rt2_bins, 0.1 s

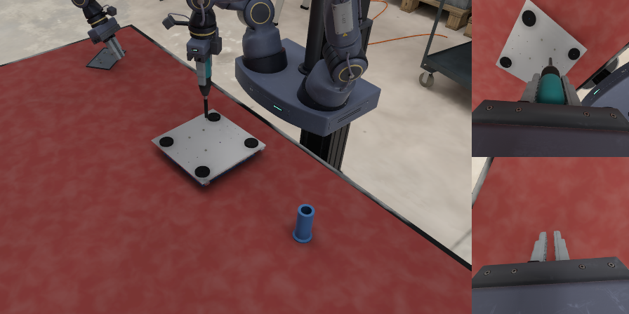R 469 -470 74, -21 42 -88, 88 48 2, 12. L 458 57 239, 0 0 -100, -82 -57 0, 35. Base. Camera 1029 912 872, -46 -58 -67, -79 62 0

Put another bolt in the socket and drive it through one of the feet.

0 124 109 126 118 122 129 237 127 135 124 128 128 128 252 128 128 128
